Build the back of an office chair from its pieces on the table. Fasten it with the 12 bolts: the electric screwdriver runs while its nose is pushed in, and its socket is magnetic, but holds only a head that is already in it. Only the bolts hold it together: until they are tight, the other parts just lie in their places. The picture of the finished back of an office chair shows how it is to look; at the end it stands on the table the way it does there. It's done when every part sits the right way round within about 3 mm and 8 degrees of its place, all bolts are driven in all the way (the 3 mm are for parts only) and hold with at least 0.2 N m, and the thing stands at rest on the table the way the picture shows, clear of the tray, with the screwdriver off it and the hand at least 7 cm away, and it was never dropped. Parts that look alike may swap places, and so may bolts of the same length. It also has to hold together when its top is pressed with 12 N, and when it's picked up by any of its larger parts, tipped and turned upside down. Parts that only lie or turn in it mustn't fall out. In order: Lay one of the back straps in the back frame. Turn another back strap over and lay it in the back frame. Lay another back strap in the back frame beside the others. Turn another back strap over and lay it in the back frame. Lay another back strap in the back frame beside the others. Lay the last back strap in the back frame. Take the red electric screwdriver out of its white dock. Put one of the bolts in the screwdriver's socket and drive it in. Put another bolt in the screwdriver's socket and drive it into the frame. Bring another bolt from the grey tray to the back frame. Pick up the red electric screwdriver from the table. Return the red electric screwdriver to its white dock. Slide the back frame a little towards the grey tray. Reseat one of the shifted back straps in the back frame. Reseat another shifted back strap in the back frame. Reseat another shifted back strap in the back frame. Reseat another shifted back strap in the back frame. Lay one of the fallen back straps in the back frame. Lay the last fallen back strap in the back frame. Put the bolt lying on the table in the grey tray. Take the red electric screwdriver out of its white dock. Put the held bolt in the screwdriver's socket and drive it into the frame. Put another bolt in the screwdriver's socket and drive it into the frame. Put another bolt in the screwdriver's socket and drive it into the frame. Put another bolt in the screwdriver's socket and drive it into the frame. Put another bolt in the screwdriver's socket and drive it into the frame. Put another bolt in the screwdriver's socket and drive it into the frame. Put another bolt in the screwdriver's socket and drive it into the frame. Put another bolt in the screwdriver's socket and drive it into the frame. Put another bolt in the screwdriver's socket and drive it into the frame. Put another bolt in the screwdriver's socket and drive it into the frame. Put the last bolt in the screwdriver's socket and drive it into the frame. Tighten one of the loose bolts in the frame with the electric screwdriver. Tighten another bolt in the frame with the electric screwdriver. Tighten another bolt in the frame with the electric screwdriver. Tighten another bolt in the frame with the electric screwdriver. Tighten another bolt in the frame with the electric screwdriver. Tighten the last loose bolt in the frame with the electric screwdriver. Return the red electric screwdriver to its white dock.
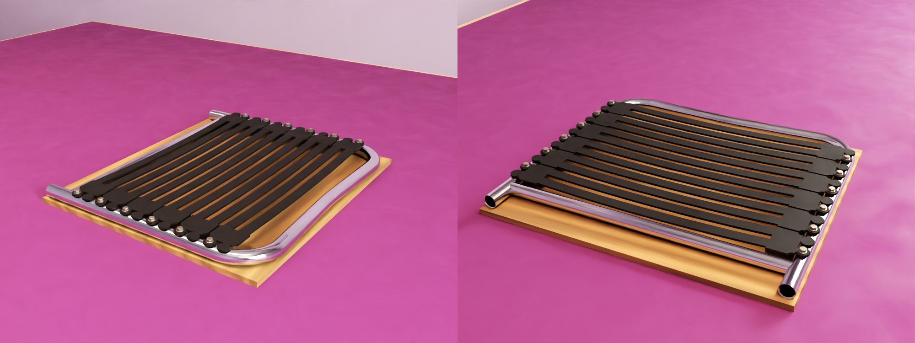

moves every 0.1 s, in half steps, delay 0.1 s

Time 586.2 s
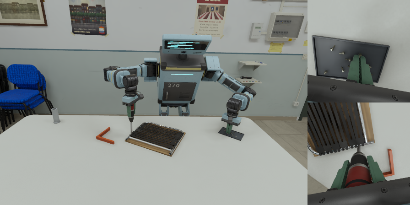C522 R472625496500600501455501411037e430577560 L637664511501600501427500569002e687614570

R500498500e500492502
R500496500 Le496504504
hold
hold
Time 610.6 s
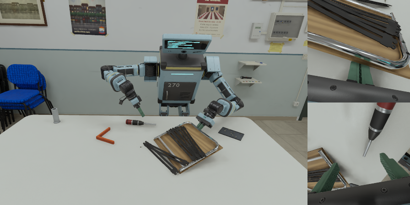C522 R485638526548588499479513597090e416581590 L573654492437568463449499586002e664632563

R441522543514538495500
R455518534512528497500
R468512525508520497500
R481506516504512498500
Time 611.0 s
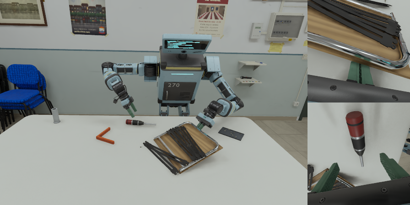C522 R472643536549587494509502600090e414578607 L573654492437568463449499586002e664632563

R493504507502504500500
hold
hold
hold
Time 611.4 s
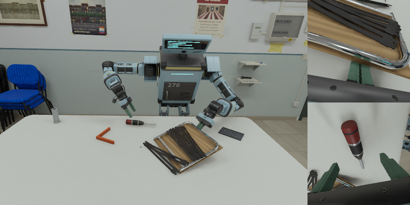C522 R470644538550586493514500599090e414577610 L573654492437568463449499586002e664632563

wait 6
R500502500
R502508498
R504520498
R504530496
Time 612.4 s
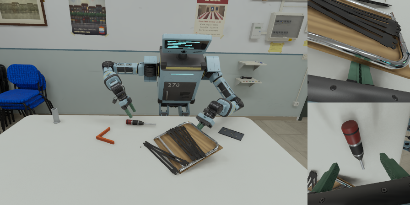C522 R470645538550587493514500599090e414577610 L573654492437568463449499586002e664632563

R502540496
R504548498
R504548498
R502542498
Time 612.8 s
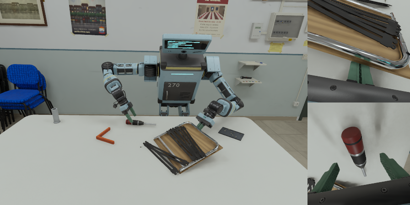C522 R471655537550587493514500599090e414579606 L573654492437568463449499586002e664632563

R502536500
R502528500
R500522500
R500514500
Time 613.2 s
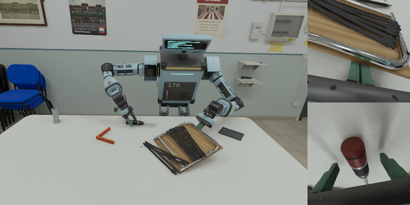C522 R471662537550587493514500599090e414580603 L573654492437568463449499586002e664632563

R500508500
hold
hold
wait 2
R500500500502500500460
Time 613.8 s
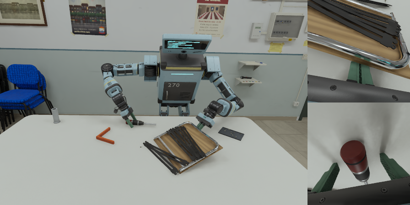C522 R471664537550587493514500599090e414581602 L573654492437568463449499586002e664632563

R500500500502500500460
R500500500500500500460
R500500500500502500460
R500500500500502500460
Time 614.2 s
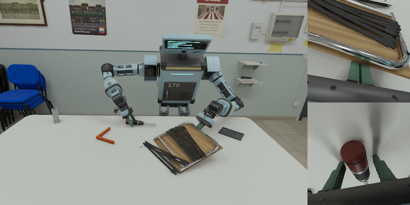C522 R471664537550587494514499599053e414581601 L573654492437568463449499586002e664632563

R500500500500500500462
hold
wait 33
L498500500
L500502500
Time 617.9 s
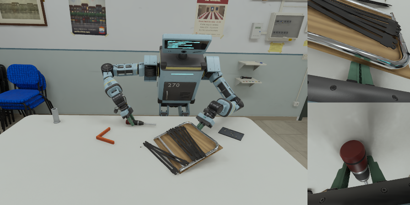C522 R471664537550587494514499599037e414581601 L573654492437568463449499586002e664632563

L500504502
L502508502
L502510502
L504512500
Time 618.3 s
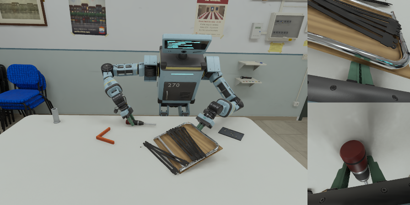C522 R471664537550587494514499599037e414581601 L573655493437568463449499586002e664633564

L504512500
L504512500
L504514502
L504514502
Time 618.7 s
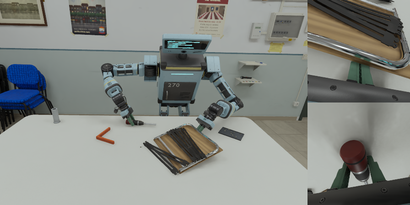C522 R471664537550587494514499599037e414581601 L574658493437568463449499586002e664634565

L502514502
L502510502
L500508500
L500506500
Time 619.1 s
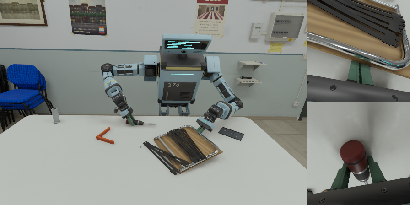C522 R471664537550587494514499599037e414581601 L575661493437568463449499586002e665634566

L498502498
hold
hold
hold
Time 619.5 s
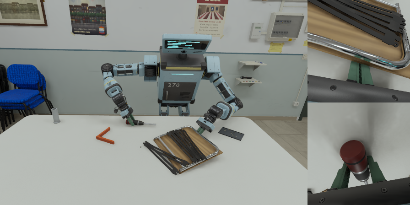C522 R471664537550587494514499599037e414581601 L575662493437568463449499586002e665635566

hold
hold
hold
hold
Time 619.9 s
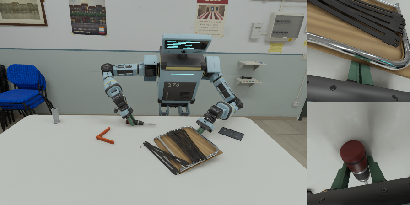C522 R471664537550587494514499599037e414581601 L575662493437568463449499586002e665635566

hold
hold
hold
hold
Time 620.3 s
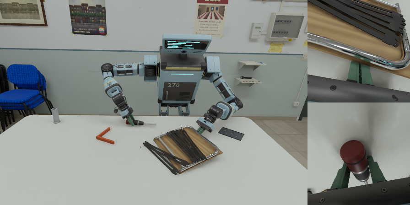C522 R471664537550587494514499599037e414581601 L575662493437568463449499586002e665635566

hold
hold
hold
hold
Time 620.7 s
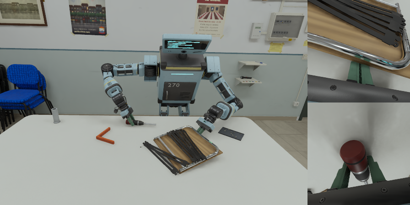C522 R471664537550587494514499599037e414581601 L575662493437568463449499586002e665635566

hold
hold
hold
hold
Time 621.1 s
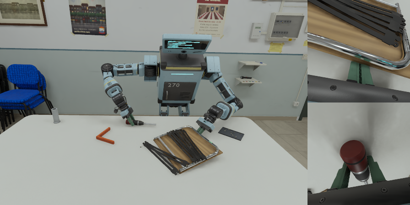C522 R471664537550587494514499599037e414581601 L575662493437568463449499586002e664635566

hold
hold
hold
hold
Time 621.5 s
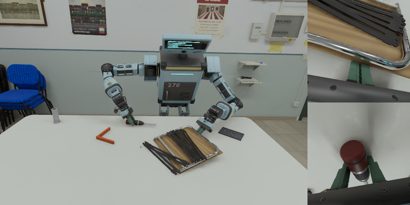C522 R471664537550587494514499599037e414581601 L575662493437568463449499586002e664635566

hold
hold
hold
hold
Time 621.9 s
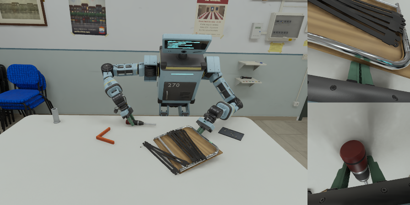C522 R471664537550587494514499599037e414581601 L575662493437568463449499586002e664635566

hold
hold
hold
hold
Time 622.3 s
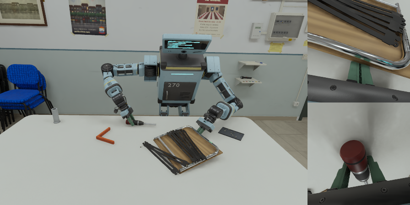C522 R471664537550587494514499599037e414581601 L575662493437568463449499586002e664635566

hold
hold
hold
hold
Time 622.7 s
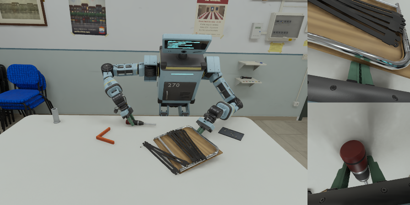C522 R471664537550587494514499599037e414581601 L575662493437568463449499586002e664635566

hold
R500498500
R500492500
R500480500
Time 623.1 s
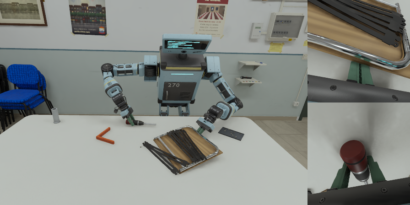C522 R471663537549587494514499599037e414581601 L575662493437568463449499586002e664635566

R502466498
R502450500
R500434500
R500422500
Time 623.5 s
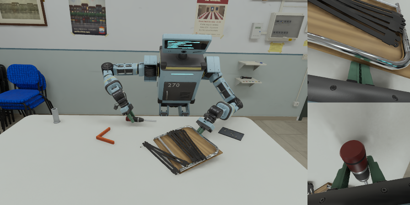C522 R472655537549587494514499599037e414580604 L575662493437568463449499586002e665635566

R502416500e500496524
R502412500 Le500500498
R500406498e499496516
R498404498
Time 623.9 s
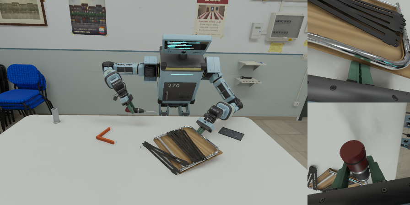C522 R472636537549587493514499599037e414577609 L575662493437568463449499586002e665635566

R494408500
R484412501500500502500
R464430503503500510500
R444448502505500516500
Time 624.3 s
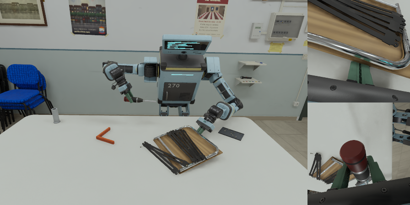C522 R469617537547588494514499599037e414576611 L575662493437568463449499586002e665636566

R424464504506502522500
R408476505508502527500
R398482504508502529500
R392486503508502529500
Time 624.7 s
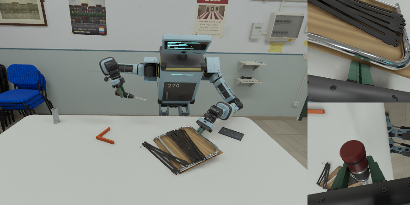C522 R451609538531595498515497599037e414576610 L575662493437568463449499586002e665636566

R390488503509502531500
R388490503509500533500
R386488501509500533500
R384488501509502531500
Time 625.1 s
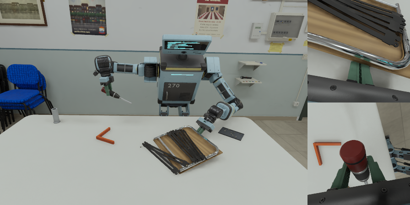C522 R427606539507600504517494598037e414575609 L575662493437568463449499586002e665636566

R386488503507502532500
R390488505507502534500
R392486507507502534500
R392486507507502534500
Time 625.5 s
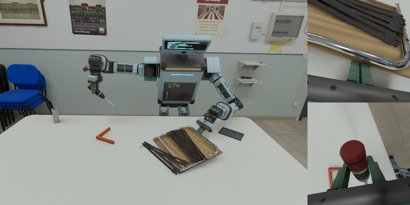C522 R403604539484598510520494598037e414575607 L575662493437568463449499586002e665636566

R392486507507500534500
R394486506509500533500
R392484507507500534500
R390482507507500534500
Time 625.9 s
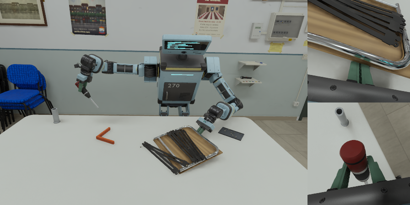C522 R380601541461591515522494597037e414575604 L575662493437568463449499586002e665636566

R390478509507502536500
R394478506507500536500
R396478502507500534500e501500482
R396480500507500534500
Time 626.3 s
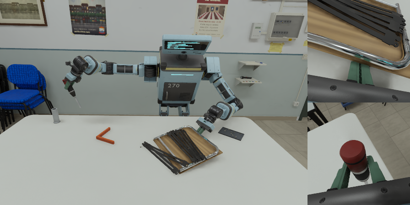C522 R356596542440578519525495597037e414576601 L575662493437568463449499586002e665636566

R396482502507500536500
R400484506507498534500e502502478
R410480507504498530500 Le500500498
R426480504504500526500e506498473
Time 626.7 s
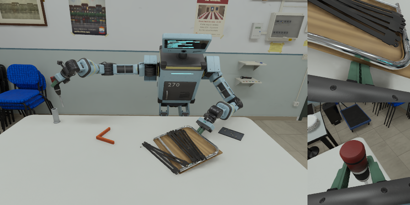C522 R334592543424561522526498596037e415577595 L575662493437568463449499586002e664634567

R450484498504498520500 Le500504498
R468486497503498514500e503494482
R484494497 Le502508498
Re500494498
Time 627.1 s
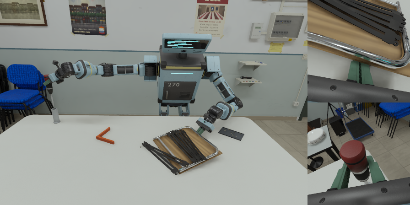C522 R324590543417551523526500596037e416577589 L574662493437568463449499586002e664634567

Le500508500
Re498494504
hold
hold
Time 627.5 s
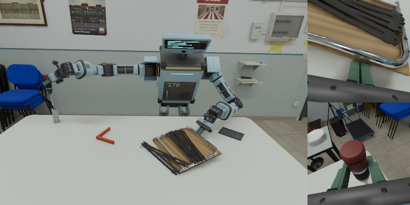C522 R324590543417550523526499597037e417577589 L575662493437568463449499586002e664635567

hold
hold
hold
hold
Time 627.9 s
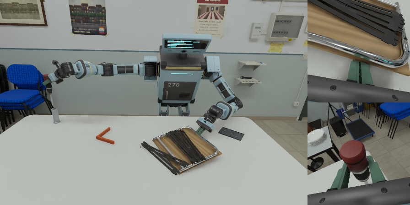C522 R324590543417550523526499597037e416577589 L575662493437568463449499586002e664634567

hold
hold
hold
hold
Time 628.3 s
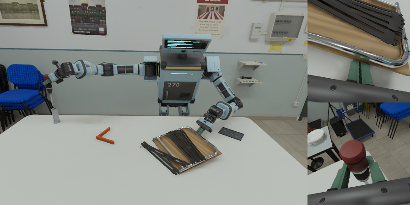C522 R324590543417550523526499597037e416577589 L575662493437568463449499586002e664634567

hold
hold
hold
hold
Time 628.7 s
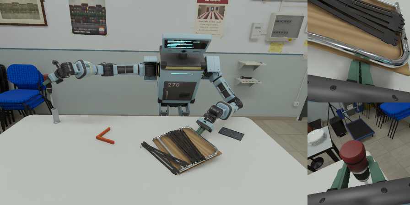C522 R324590543417550523526499597037e416577589 L575662493437568463449499586002e664634567

hold
hold
hold
hold
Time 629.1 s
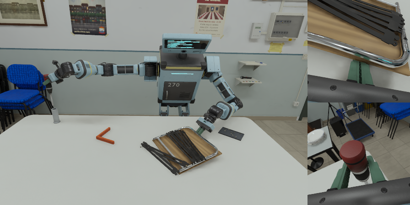C522 R324590543417550523526499597037e416577589 L575662493437568463449499586002e664634567

hold
hold
hold
hold
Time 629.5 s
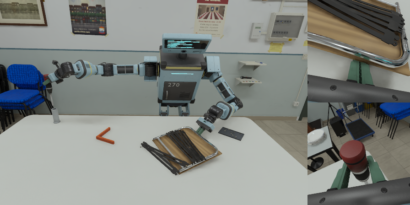C522 R324590543417550523526499597037e416577589 L575662493437568463449499586002e664634567

hold
hold
hold
hold
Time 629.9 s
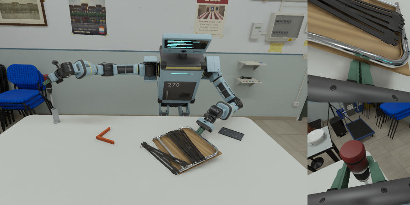C522 R324590543417550523526499597037e416577589 L575662493437568463449499586002e664634567

hold
hold
hold
hold
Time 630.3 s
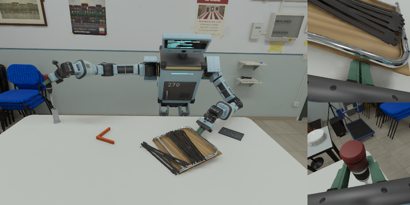C522 R324590543417550523526499597037e416577589 L575662493437568463449499586002e664634567

hold
hold
hold
hold
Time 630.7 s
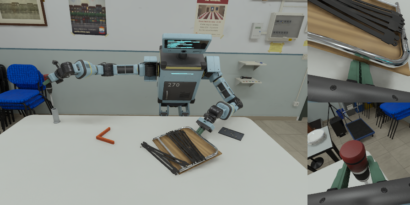C522 R324590543417550523526499597037e416577589 L575662493437568463449499586002e664634567

hold
hold
hold
hold
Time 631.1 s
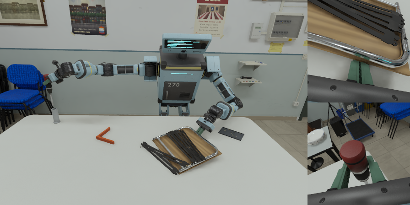C522 R324590543417550523526499597037e416577589 L575662493437568463449499586002e664634567

hold
hold
R502502500
R502506500
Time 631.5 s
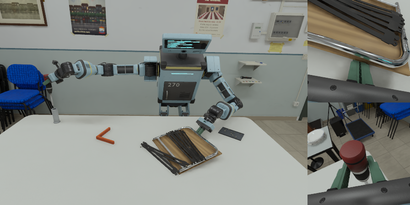C522 R324590543417550523526499597037e416577589 L575662493437568463449499586002e664634567

R502510500
R502510500
R502510502
R502510502
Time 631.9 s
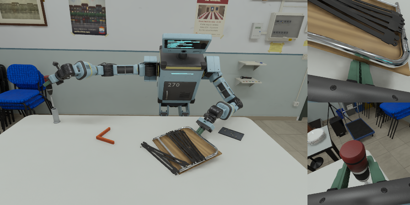C522 R324592543417550523526499597037e416577590 L575662493437568463449499586002e664634567

R502510502
R502510502
R502510502
R502508500
